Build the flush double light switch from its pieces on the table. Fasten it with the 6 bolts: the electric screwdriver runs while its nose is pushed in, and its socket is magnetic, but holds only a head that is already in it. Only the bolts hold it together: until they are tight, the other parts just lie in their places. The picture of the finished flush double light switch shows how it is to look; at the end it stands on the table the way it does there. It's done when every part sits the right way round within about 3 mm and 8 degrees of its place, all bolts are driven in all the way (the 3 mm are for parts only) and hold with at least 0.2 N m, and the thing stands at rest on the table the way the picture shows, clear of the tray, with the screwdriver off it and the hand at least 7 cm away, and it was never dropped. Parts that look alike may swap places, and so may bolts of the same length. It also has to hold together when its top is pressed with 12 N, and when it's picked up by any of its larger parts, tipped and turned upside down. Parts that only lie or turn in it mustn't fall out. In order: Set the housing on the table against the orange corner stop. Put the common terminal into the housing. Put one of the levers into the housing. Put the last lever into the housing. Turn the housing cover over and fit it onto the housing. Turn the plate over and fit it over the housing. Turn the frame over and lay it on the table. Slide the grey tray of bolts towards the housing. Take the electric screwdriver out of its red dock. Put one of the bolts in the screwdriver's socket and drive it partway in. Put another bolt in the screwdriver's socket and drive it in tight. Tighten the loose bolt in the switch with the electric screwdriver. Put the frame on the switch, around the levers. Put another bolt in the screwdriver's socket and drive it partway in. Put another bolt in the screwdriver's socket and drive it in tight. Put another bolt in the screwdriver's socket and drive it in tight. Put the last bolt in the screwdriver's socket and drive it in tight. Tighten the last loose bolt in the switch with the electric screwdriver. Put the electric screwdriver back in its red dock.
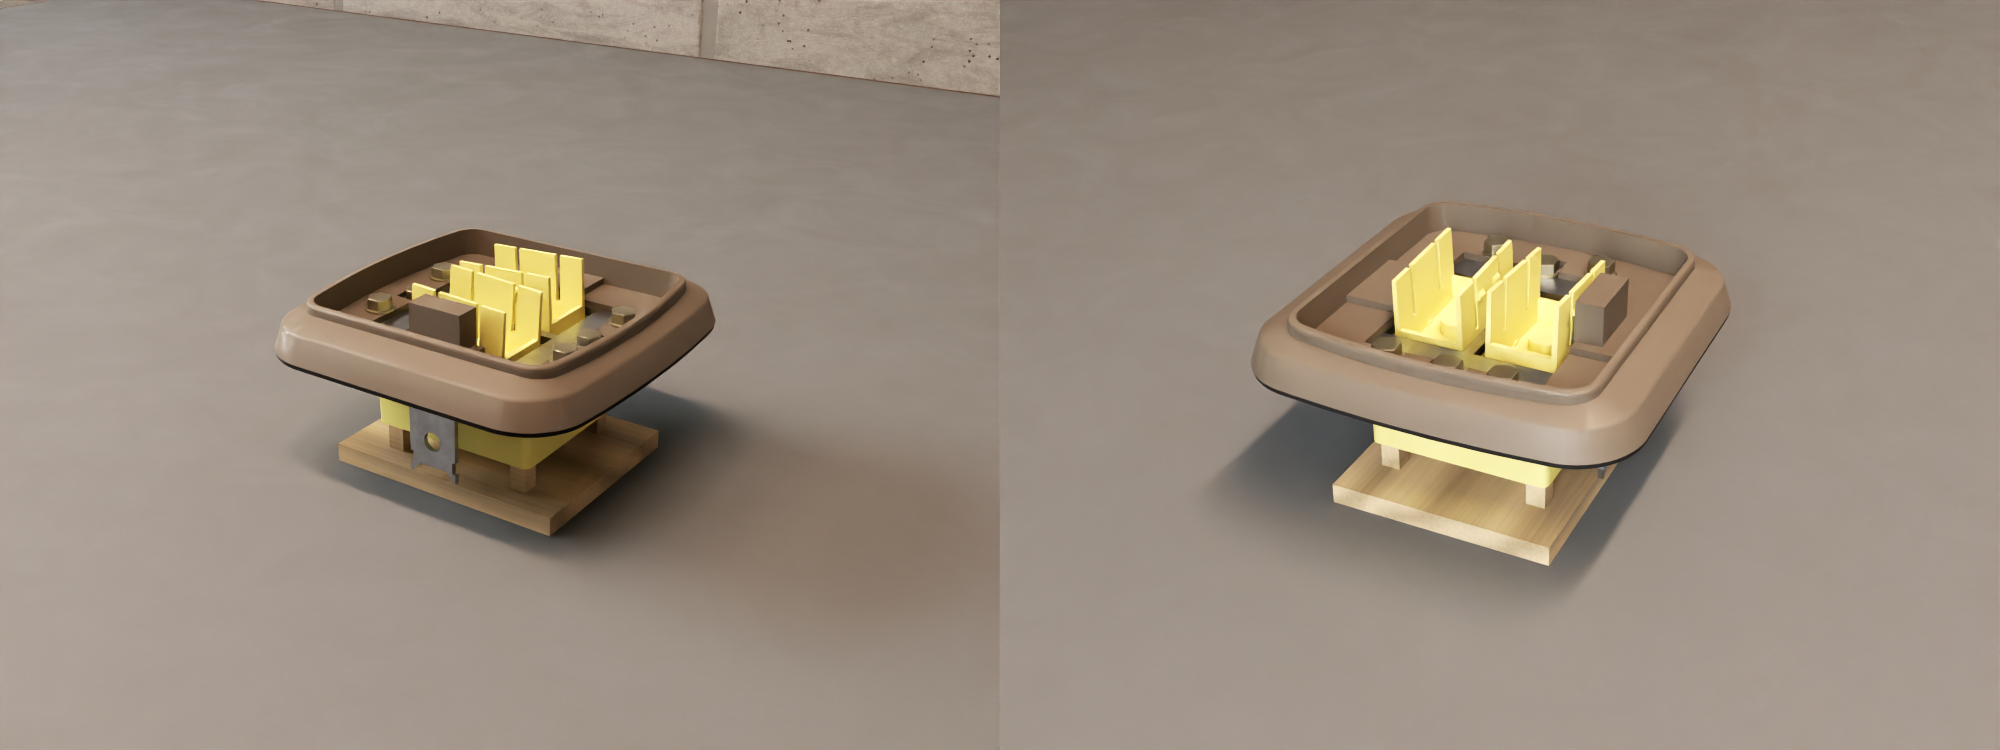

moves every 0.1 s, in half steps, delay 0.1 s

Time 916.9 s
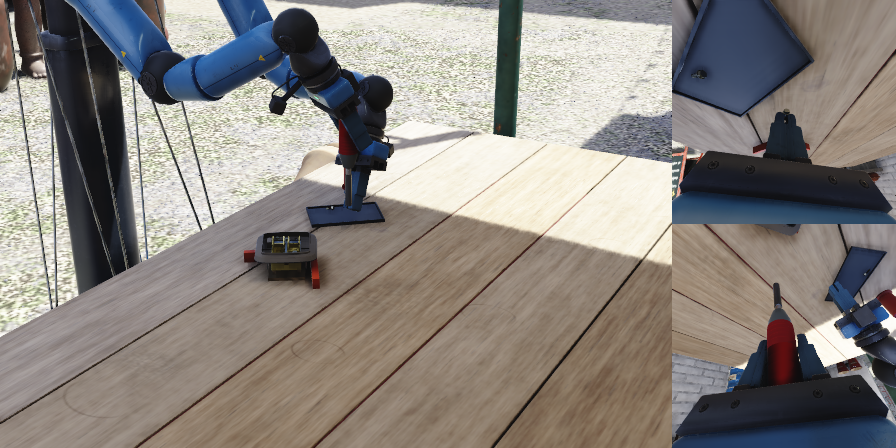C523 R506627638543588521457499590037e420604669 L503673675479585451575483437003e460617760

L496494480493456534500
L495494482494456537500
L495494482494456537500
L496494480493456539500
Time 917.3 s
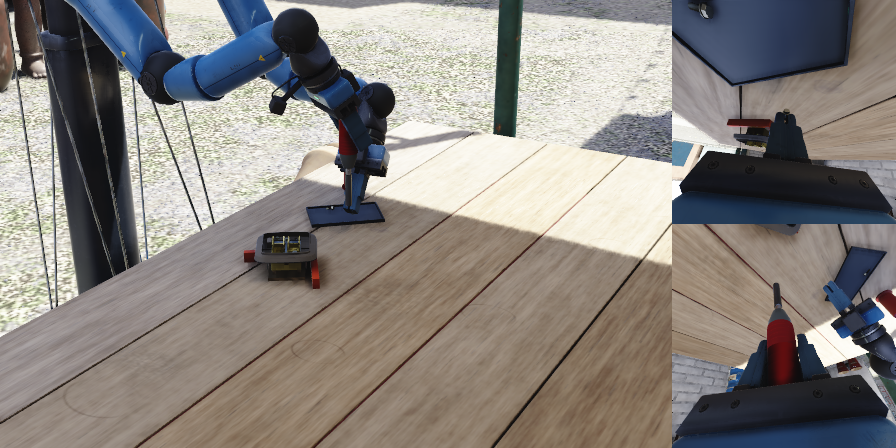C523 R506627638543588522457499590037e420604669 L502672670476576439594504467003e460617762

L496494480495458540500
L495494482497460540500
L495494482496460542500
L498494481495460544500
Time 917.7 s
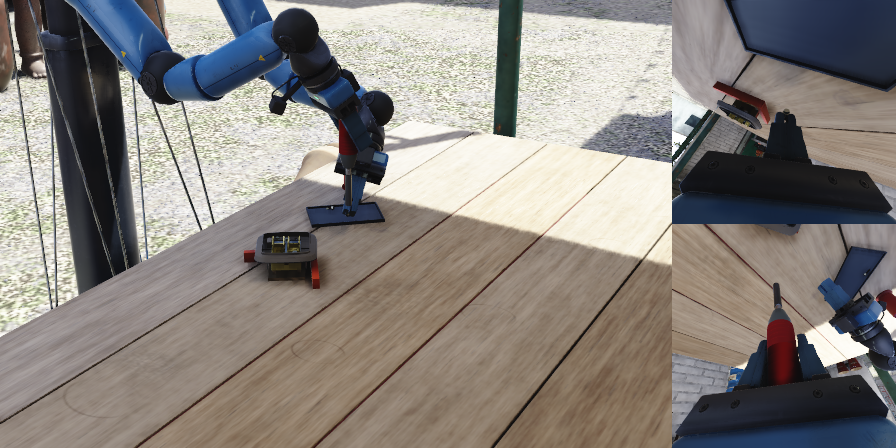C523 R506627638543588521457499590037e420604669 L501671666475566429594533498003e459618763

L499494484495462544500
L499494484495464544500
L499494484497464545500
L497494483497464545500
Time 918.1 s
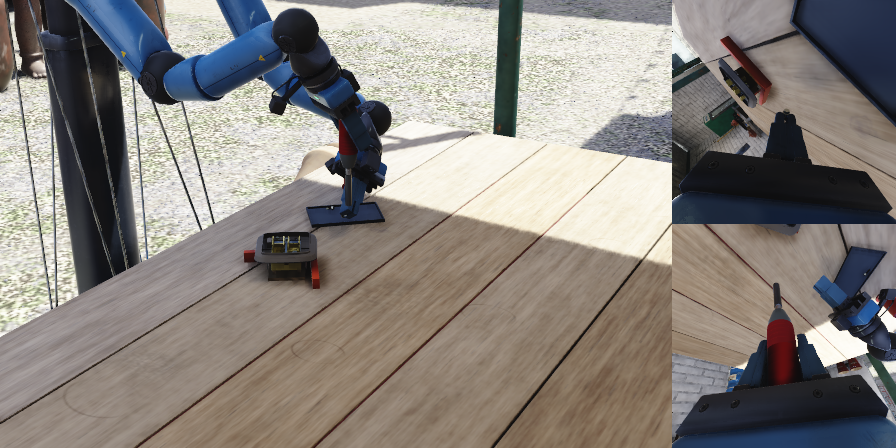C523 R506627638543588521457499590037e420604669 L501670662477555420574563522003e459619763

L497494483497466545500
L497494483496466547500
L499494484498468547500
L499494484497468549500
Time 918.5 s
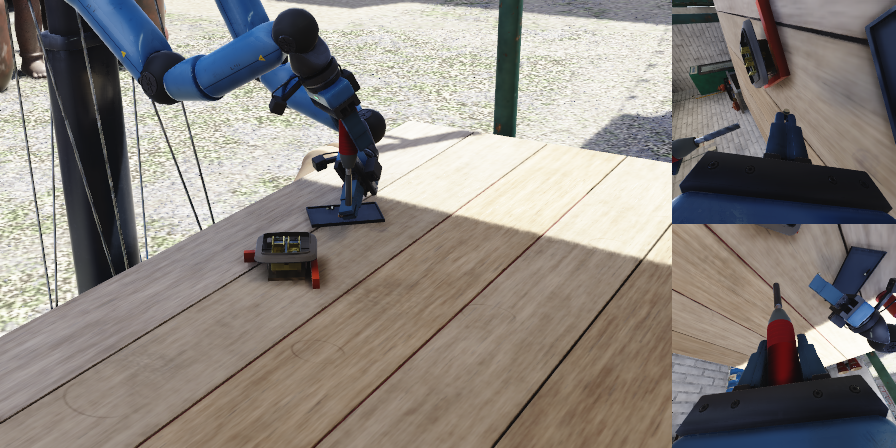C523 R506627638543588521457499590037e420604669 L500669657481546413539585536003e458619763

L497492483495468548500
L496494485495470548500
L498494486495470548500
L500494487497474540500
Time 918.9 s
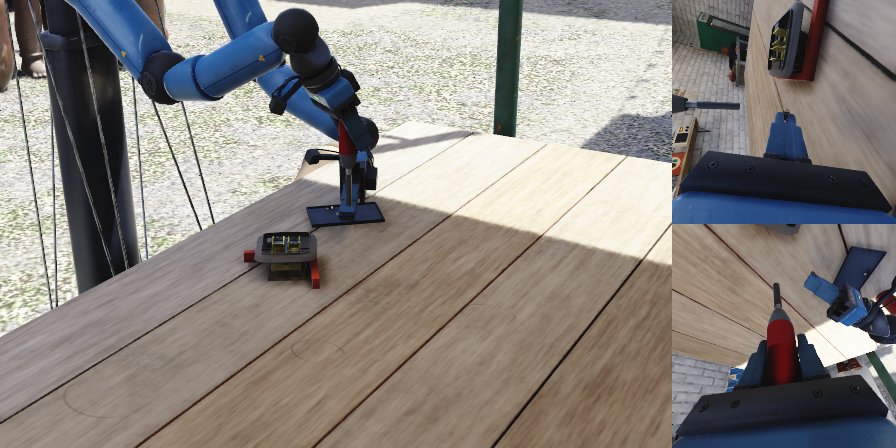C523 R506627638543588522457499590037e420604669 L500668654487537408496592538003e456620763

L501496494499486522500
hold
hold
hold
hold
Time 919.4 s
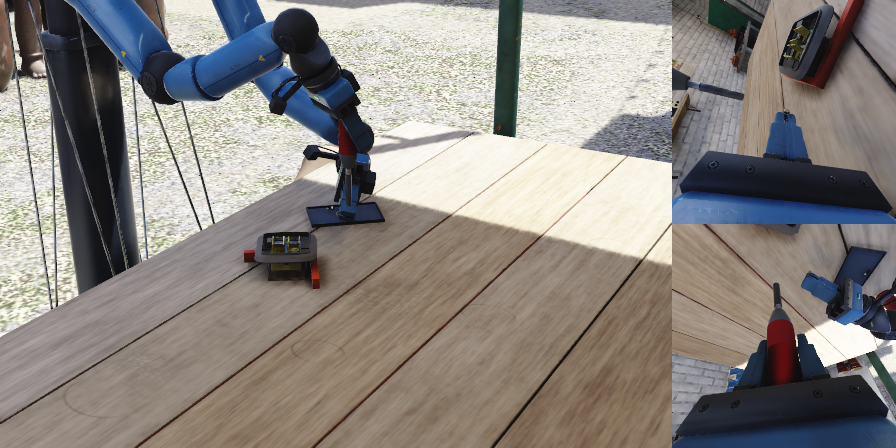C523 R506627638543588521457499590037e420604669 L500667652490535407479591536003e455620763

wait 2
L499498497499494513500
L500496491496482533500
L500494487494474546500
L500494487494472550500
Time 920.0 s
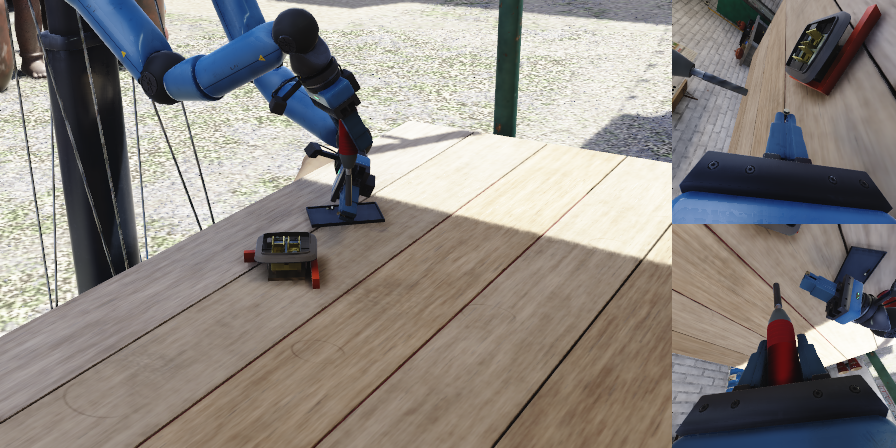C523 R506627638543588521457499590037e420604669 L501667650494531405456585530003e454620763

L500496487494472550500
L500496487494474550500
L500496487494474552500
L500496487492474551500
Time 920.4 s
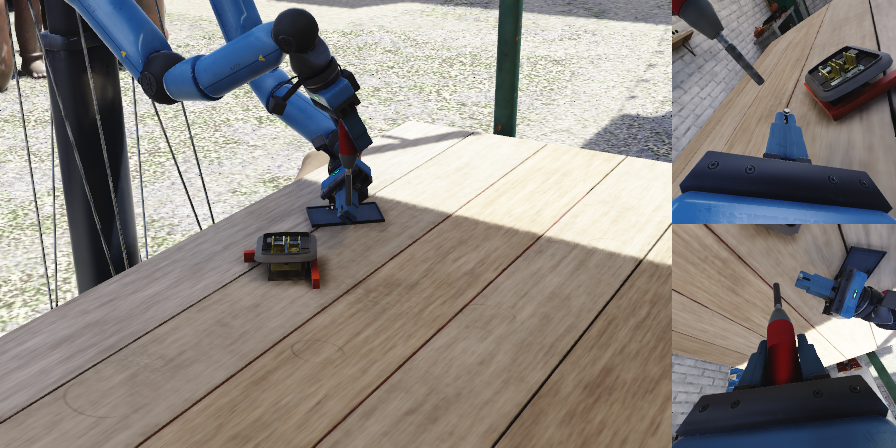C523 R506627638543588521457499590037e420604669 L501666647502527404425565517003e453621762

L500496487492474551500
L500496487492474551500
L500496487493474549500
L500498487492476547500
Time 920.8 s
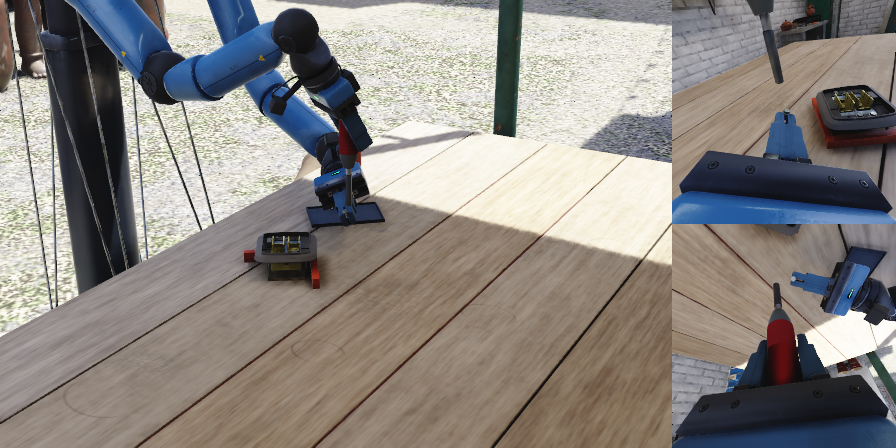C523 R506627638543588521457499590037e420604669 L501666644511523403405530496003e451621761

L499498482492480541500
L502496477495486531500
L501494474495490520500
L501494474
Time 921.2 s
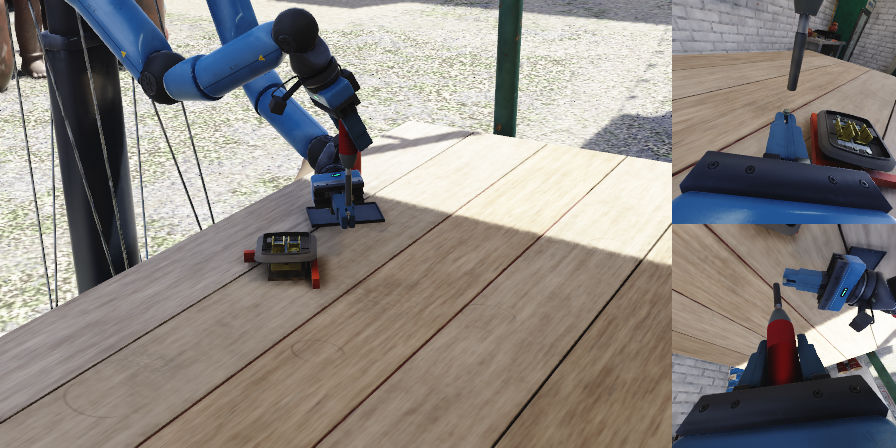C523 R506627638543588521457499590037e420604669 L501665639518522404402501481003e450619757

L500496480501498503500
L500494487
R499496502 L498498495
hold
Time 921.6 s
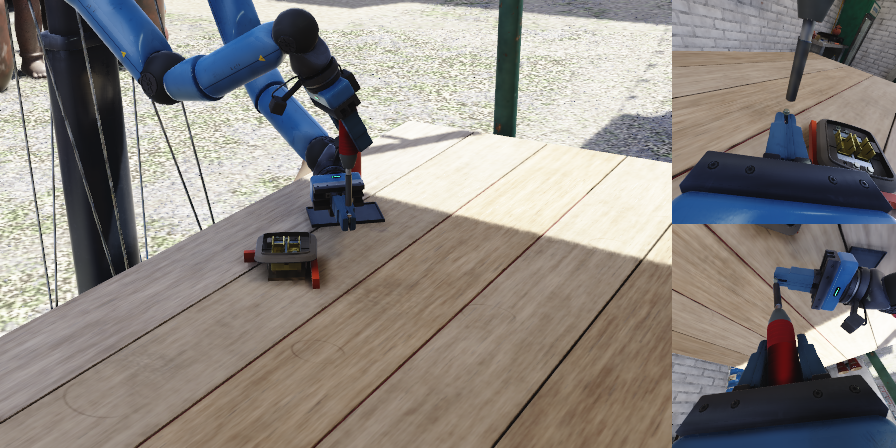C523 R506627638543588522457499590037e420604669 L501664636519523404402499480003e451617754

L500498500
hold
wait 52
R500498500
R500502500
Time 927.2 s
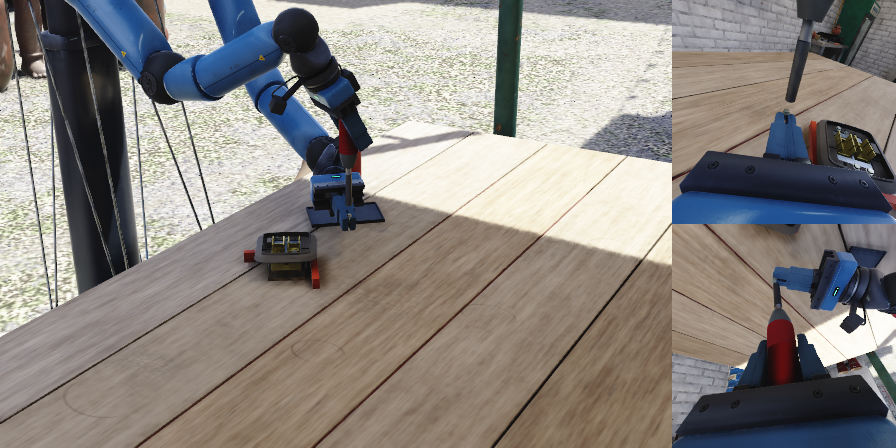C523 R506627638543588522457499590037e420604669 L501664636519523404402500480003e451616753

R500506500
R500510500
R500512500
R500514500
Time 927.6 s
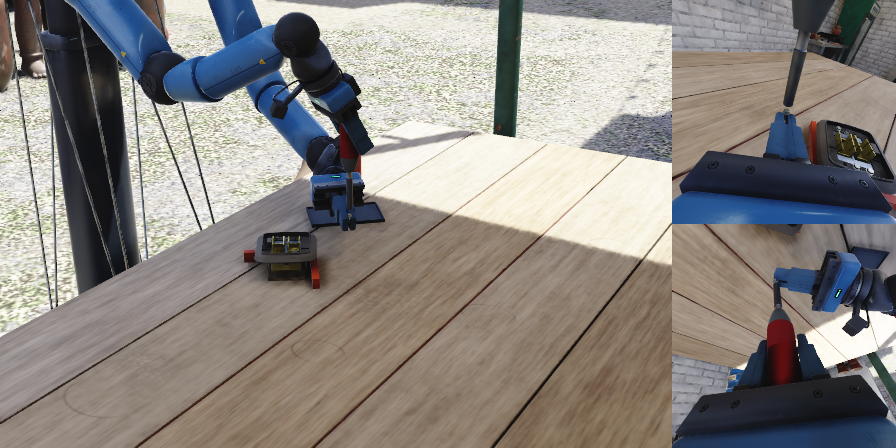C523 R506629638543588521457499590037e420604669 L501664636519523404402500480003e451616753

R500510500
R500504500
hold
R497500501
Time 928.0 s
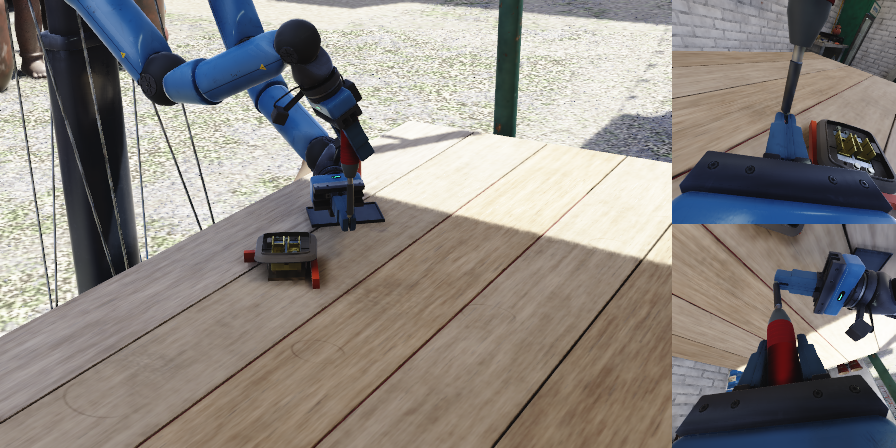C523 R507631638543588522457499590037e419605669 L501664636519523405402500480003e451616753

hold
L500496500498500499500
R497500501
hold
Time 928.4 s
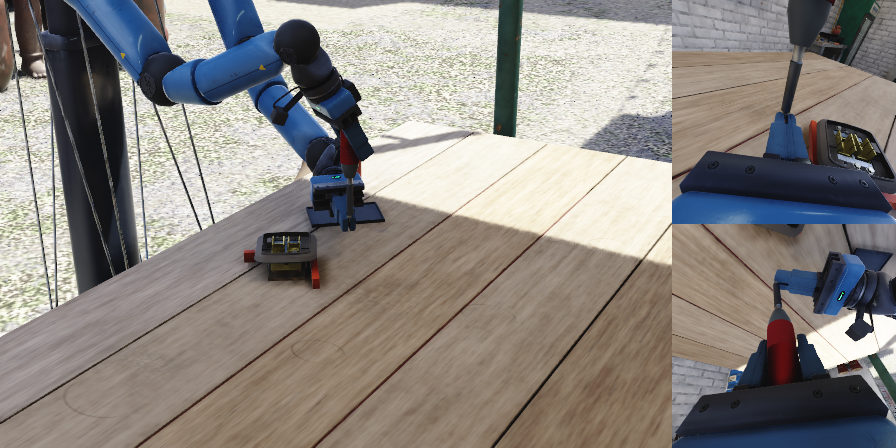C523 R507631638543587521457499590037e419605669 L501664636519523404402500480003e451616753

R498500499
R498500499500502500500
R498500499500506500500
R501500498500514500500 L499496502
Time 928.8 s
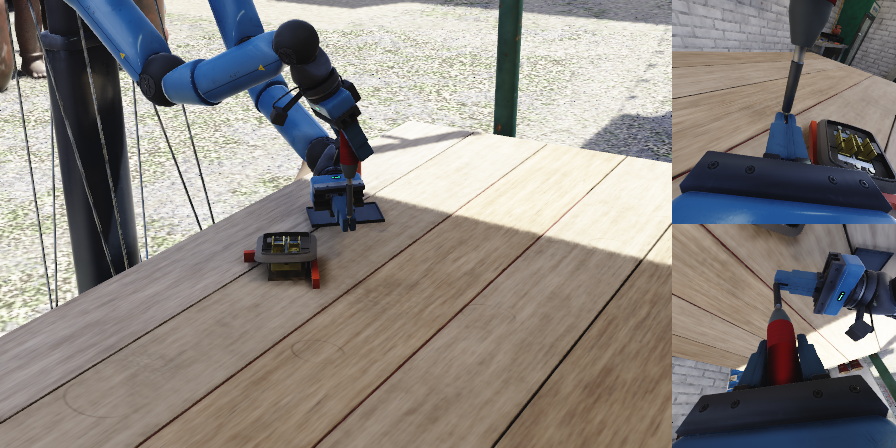C523 R506631638544587521459499591037e419605670 L501664635519523404402500480003e452616753

R501500498500522500500
R501500498500530500500
R500500496500534500500
R500500496500534500500
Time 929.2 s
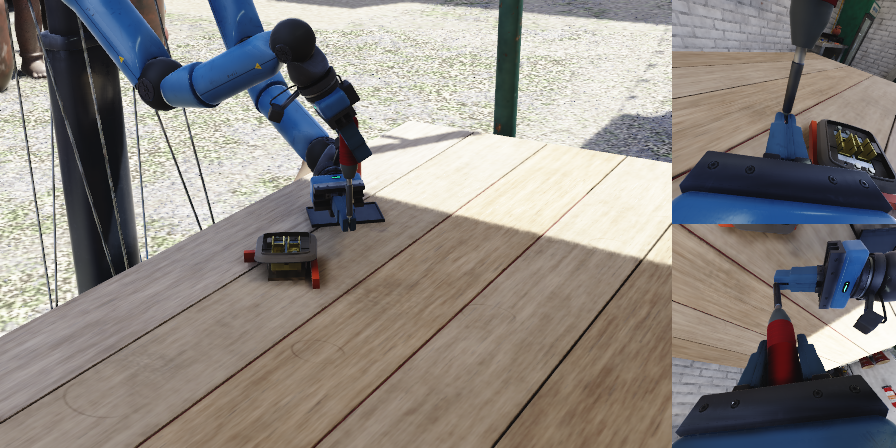C523 R507631637547587512476500597037e417608672 L501664635519523404402500480003e451616753

R501498494502536501500
R499498493502536501500
R499498493500536500500
R499498493500536500500
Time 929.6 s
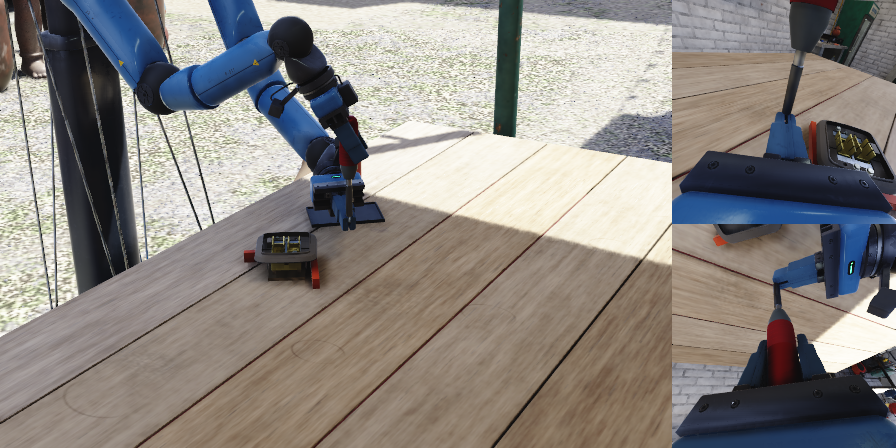C523 R507632635549587499503499600037e416611675 L501664635519522404402500480002e451616753

R499496493500536500500
R498496495500536500500
R497496497498536499500
R497498497500536500500
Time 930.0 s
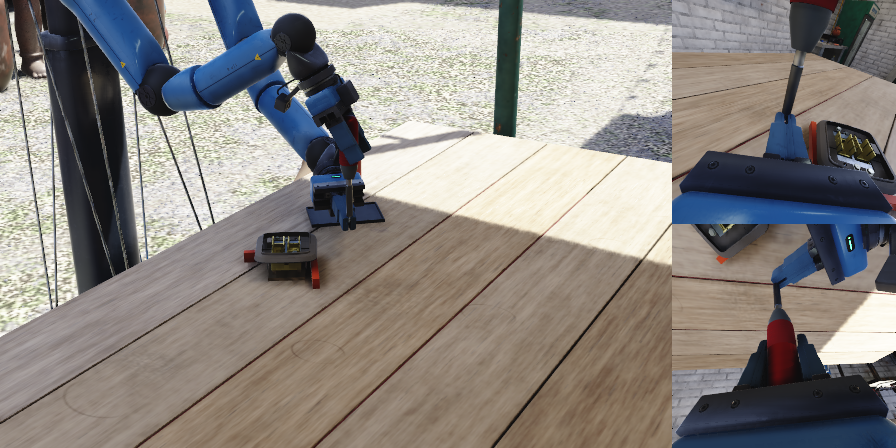C523 R506631634546587483534500594037e416613679 L501664635519522404402500480003e451616753

R495498496500536500500
R495496496500536500500
R494496495500532500500
R495496496500530500500
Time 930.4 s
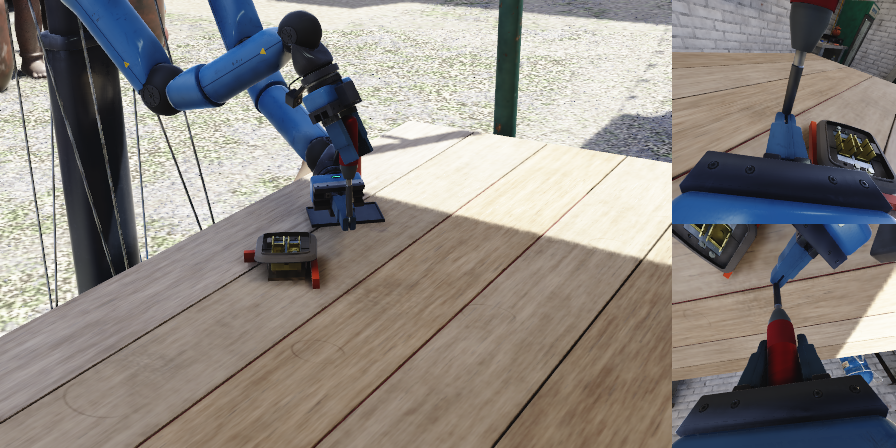C523 R506631633541587473556500583037e416613681 L501664636519522404402500480003e451616753

R497498497500524500500
R498498499500514500500
hold
R499500502
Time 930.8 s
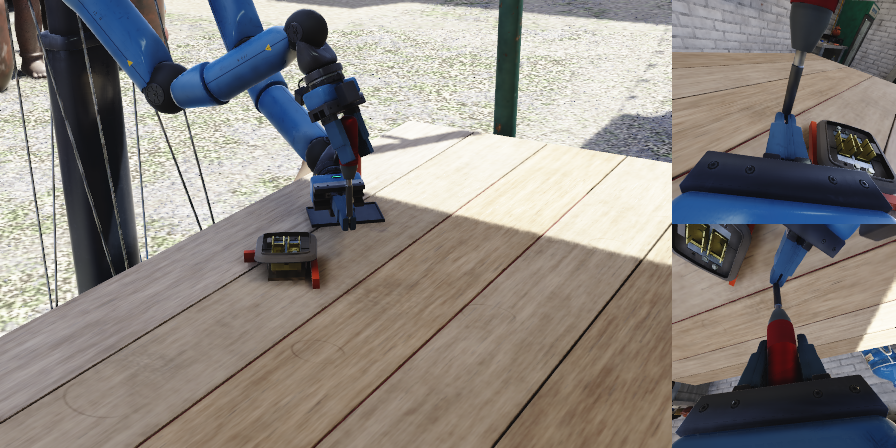C523 R505632632536587467568500574037e418612683 L501664636519522404402500480002e451616753

hold
R499498502501498498500
hold
hold
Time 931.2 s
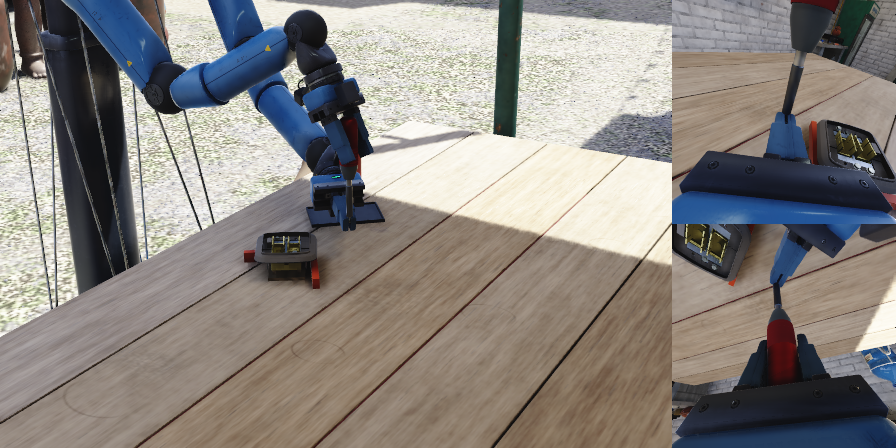C523 R505632632537587467567499574037e418613683 L501664636519522404402500480002e451616753

R502498501500500500500
hold
hold
R499498502
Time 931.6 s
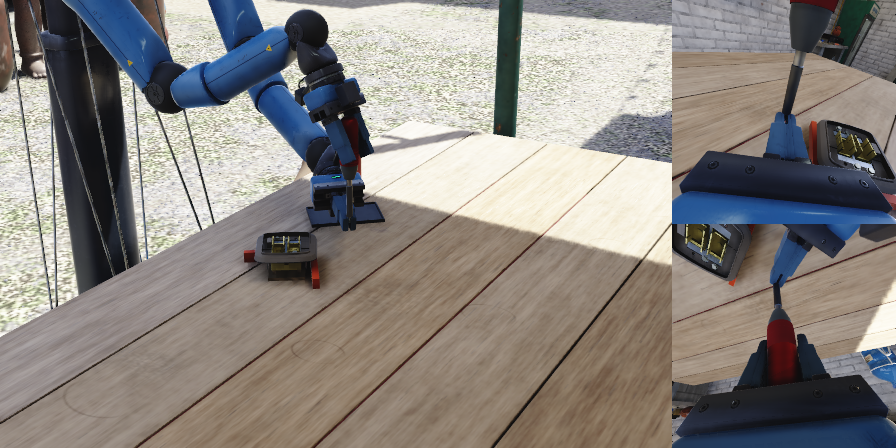C523 R505632632536587467567500574037e418612683 L501664636519522404402500480003e451616753

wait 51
L500498500500500500514
L500498500500500500509
hold
L497498501
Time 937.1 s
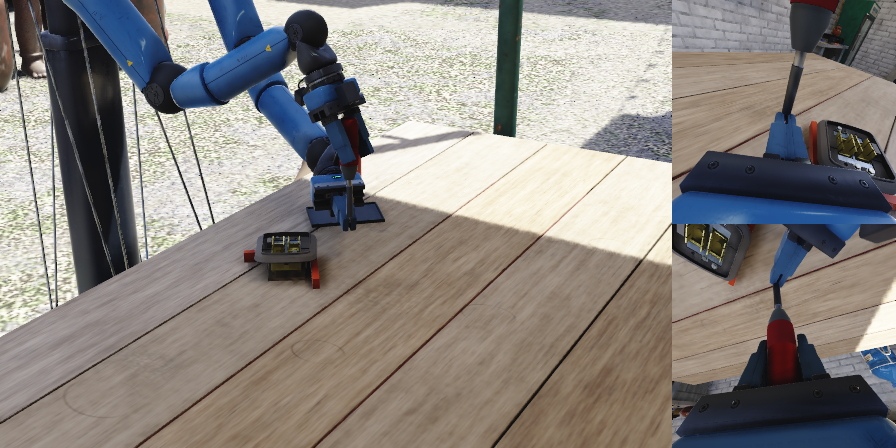C523 R505632632537587467567500574037e418613683 L501664636519522404402500480003e451616753

hold
hold
hold
L498498508
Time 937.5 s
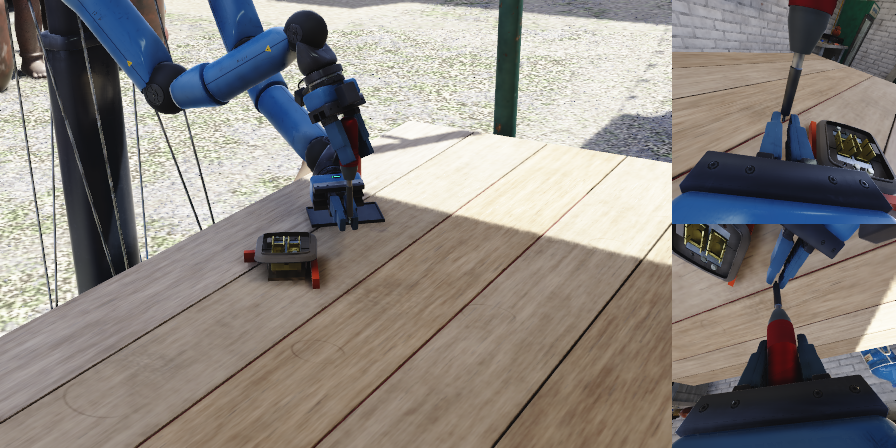C523 R505632632537587467567500574037e418613683 L501664635519522404402500480012e451616753

L495496515501502498500
R498490499 L483494527501502494500
R493486501500498500500 L469492539503504488500
R480478504500494500500 L453494544507508479500
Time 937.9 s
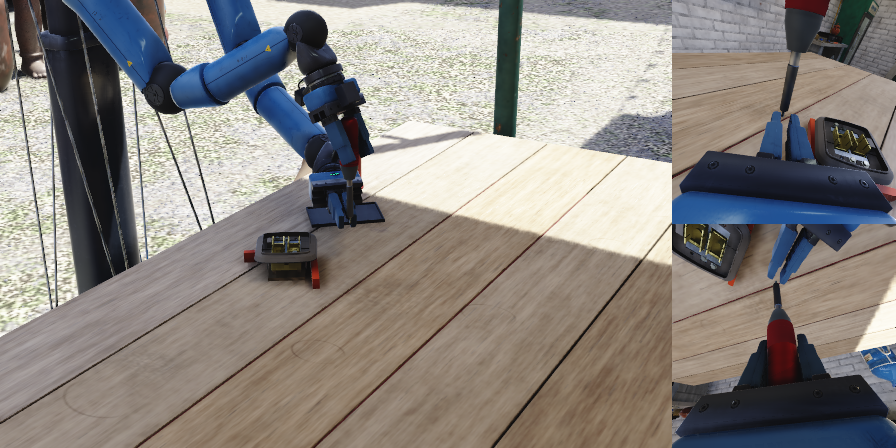C523 R505632632537587467567499574037e418612683 L500664639519523404402502481012e449620758

R464476507500486500500 L443494542511510467488
R442486511500478500500 L443498533513514458500
R426500512500472500500 L448500522516516452500
R423522513500472500500 L456500515517518448500
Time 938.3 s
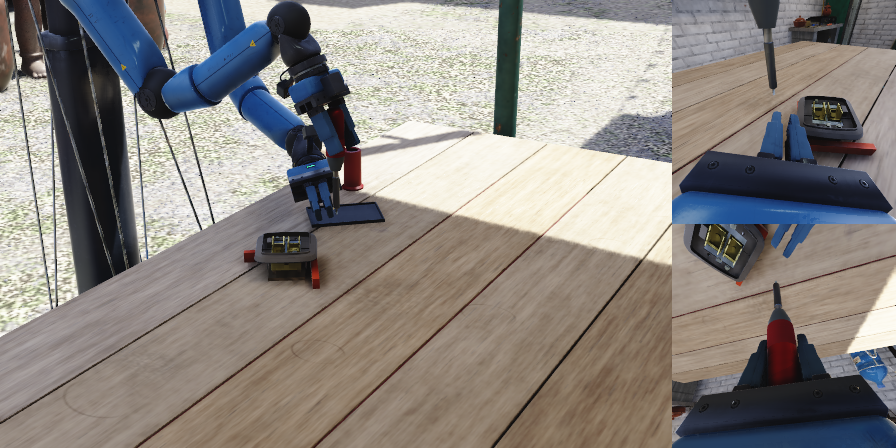C523 R498628633540587471559499581037e413616683 L489663648517527405404526490004e439628771

R431540512502474501500 L462498511515520448500
R452542509502482501500 L467500509515520448500
R472534504500490500500 L472500509515520448500
R488522503 L474500508517520448500
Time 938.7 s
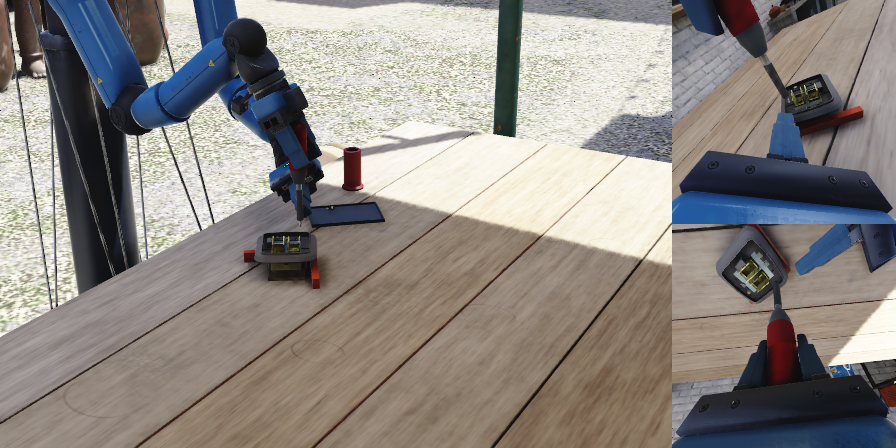C523 R483636636545587480542499591037e398625686 L479664650515533407425566511000e434630776

R497512503500498500500 L475498506515520448500
L477498507515520448500
L477500507515520448500
L479498503515522448500
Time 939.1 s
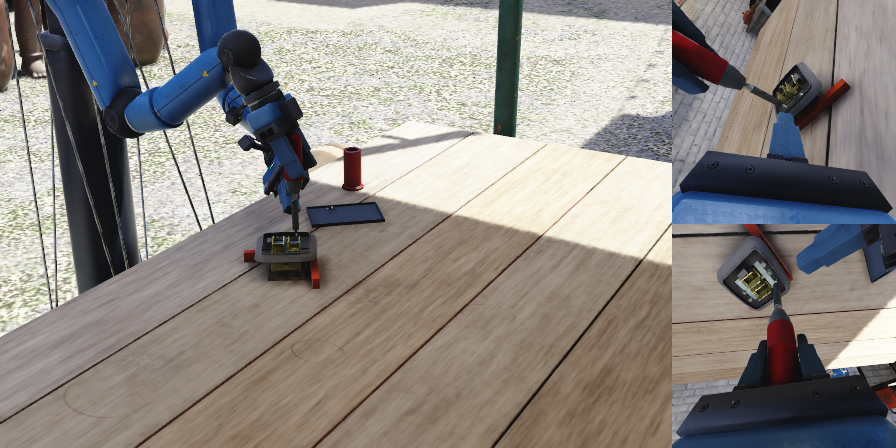C523 R482639636545587481541499591037e397625686 L474664652515538409455585528000e432631778

L479498503515522449500
L480500504515522449500
L483500503515522448500
L481500502515522448500
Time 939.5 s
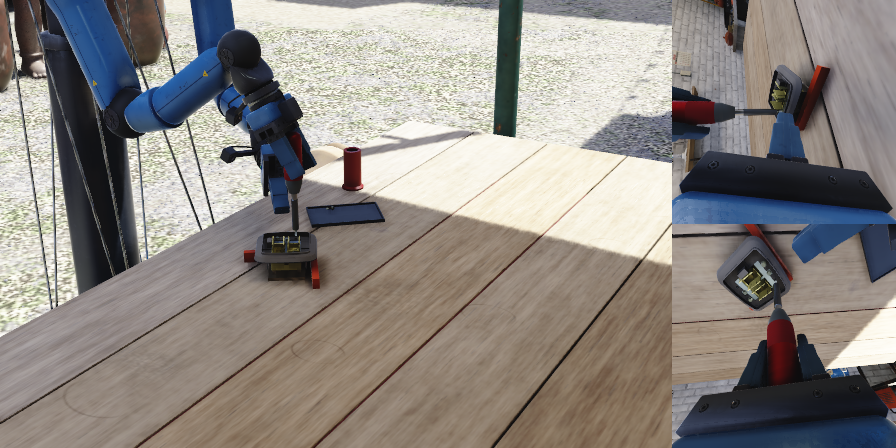C523 R482639636545587481541499591037e397625686 L470664653516543411503590544000e430632780

L481500502515522449500
L484498501515522449500
L485498500515524449500
L487498500515524449500
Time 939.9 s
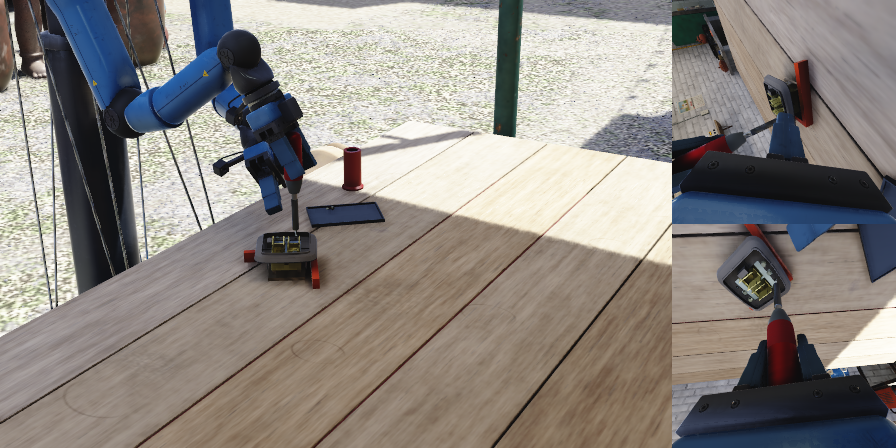C523 R482639636545587481541499591037e397625686 L466664653518546413540578549000e429632780

L487498500515522449500
L487498500516522450500
L487498499516524450500
L488498497515524449500
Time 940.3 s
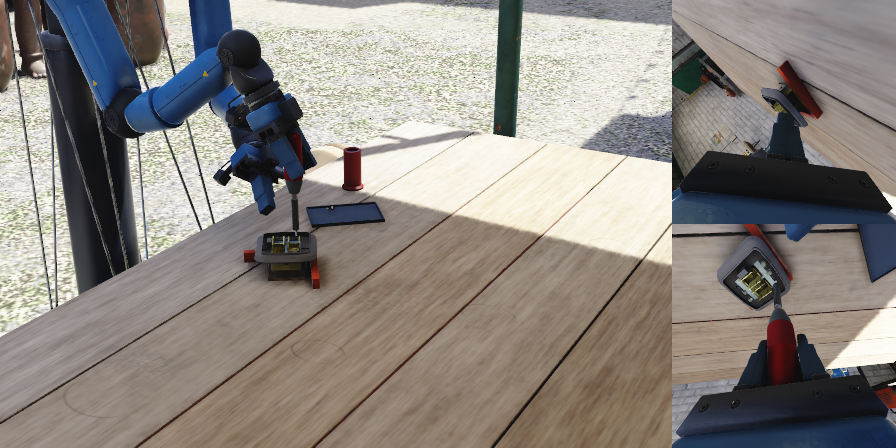C523 R482639636545587481541499591037e397625686 L463664653521549415577544545000e428632780

L490500498515524449500
L490498498515524449500
L490496498515524449500
L490496498516524450500
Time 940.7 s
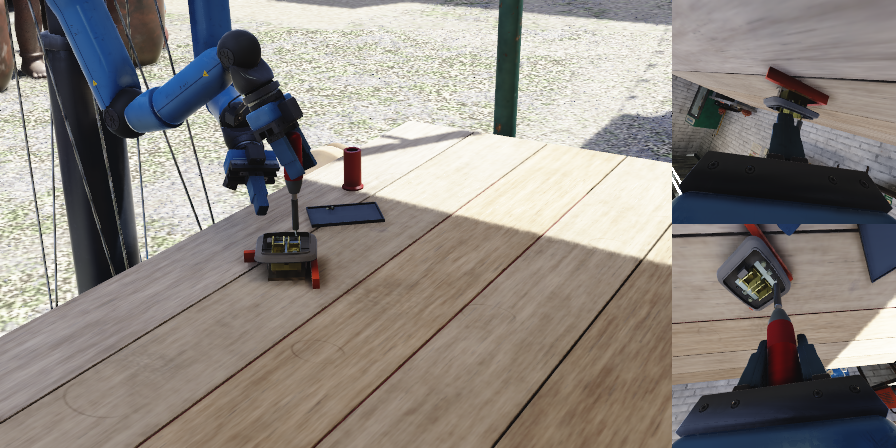C523 R482639636545587481541499591037e397625686 L461664652524550417594510533000e428632780

L491496496516524450500
L493498497515524449500
L493500497515524448500
L494498495517524448500
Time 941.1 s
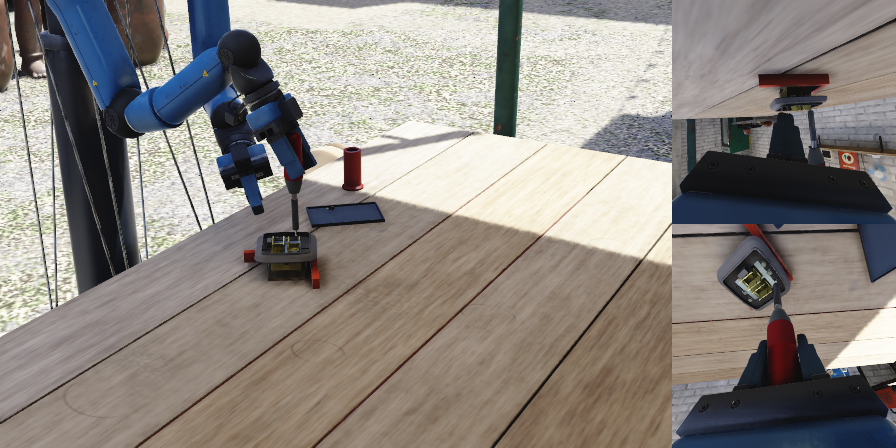C523 R482639636545587481541499591037e397625686 L459663651528549418593465511000e427632778

L494496495516524450500
L495498496516522450500
L495498496516522450500
L496496494516524450500
